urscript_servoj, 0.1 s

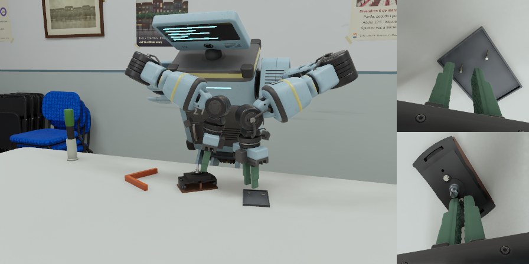R joints 134 -7 -113 87 -77 78 163, 438 58 68, 3 -21 -98, -96 -28 3, 6. L joints -42 140 55 112 97 -68 25, 459 218 41, -7 6 -100, 65 76 0, 24. Torso joints 353. Base. Camera 1408 363 397, -93 -31 -20, -32 95 0
servoj([2.3411, -0.1296, -1.9797, 1.5182, -1.3370, 1.3648, 2.8446]) # right
rq_move(241) # right
servoj([-0.7384, 2.4416, 0.9576, 1.9461, 1.6872, -1.1846, 0.4389]) # left
rq_move(199) # left
set_torso([0.353])
set_base([0.000, 0.000, 0.0000])

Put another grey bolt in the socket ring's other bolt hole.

servoj([2.3403, -0.1299, -1.9804, 1.5180, -1.3376, 1.3643, 2.8447]) # right
rq_move(247) # right
set_base([0.000, 0.000, 0.0001])
